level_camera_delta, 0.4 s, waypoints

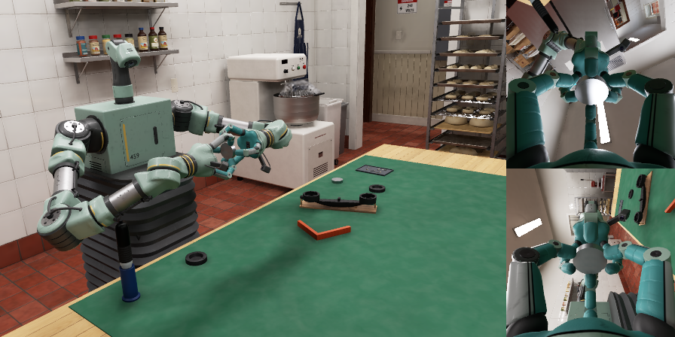R -84 328 1226, 64 -1 77, -38 87 32, 44, tips 0 -30 133, 25 14 132, -26 15 132. L -88 328 1223, -64 0 -77, 77 0 -64, 57, tips 0 36 137, 31 -18 137, -32 -18 138. Base. Camera 671, -1 30 95, 100 5 0

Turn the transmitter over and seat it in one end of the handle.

R500500500500500500485t500508496i492495496m510494495 L513499516500500500501t500501500i500500501m500500500 B500500500
